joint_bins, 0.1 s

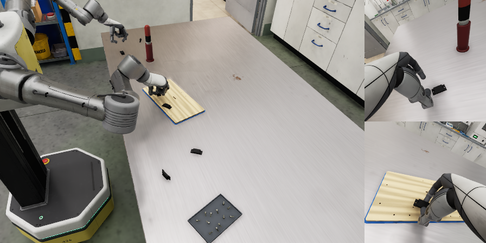R joints 70 49 -85 123 32 -75 111, 609 -60 38, 3 21 -98, 99 -12 0, 5, tips 17 36 122, 19 65 123, 7 49 67, -11 47 60. L joints 11 107 -42 127 47 -28 81, 506 486 63, 1 -21 -98, -97 -22 3, 15, tips 16 -29 122, 18 -73 123, 7 -47 80, -11 -43 72. Torso joints 593. Base. Camera 406 -1070 794, 22 70 -67, 95 -30 0

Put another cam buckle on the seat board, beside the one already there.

128 128 128 128 128 128 128 0 128 128 128 128 128 128 128 128 128 128 128 128 126 129 127 127 124 132 130 37 128 128 128 128 128 128 128 128 128 128 128 128 128 128 128 128
